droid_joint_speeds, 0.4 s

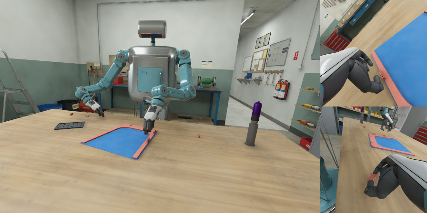R joints -5 37 7 95 83 -82 -48, 309 -303 14, -33 30 -89, 64 77 2, 14, tips 18 27 107, 17 65 108, 6 45 63. L joints 39 13 -38 81 10 -68 33, 585 117 53, 1 -2 -100, -100 7 -2, 21, tips 17 -21 106, 17 -72 108, 6 -44 74. Torso joints 319. Base. Camera 1230 280 353, -96 -17 -24, -18 98 4

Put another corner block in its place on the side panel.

[-0.41, -0.05, 0.15, 0.59, -0.45, 0.44, -0.10, 1.00, -0.003, 0.000, 0.000, 0.000, 0.000, 0.000, 0.000, 0.000, 0.000, 0.00, 0.00, 0.00, 0.00, 0.00, 0.00, 0.00, 0.78, 0.000, 0.000, 0.000, 0.000, 0.000, 0.000, 0.000, 0.000, 0.000, 0.000, 0.000, 0.000, 0.000]
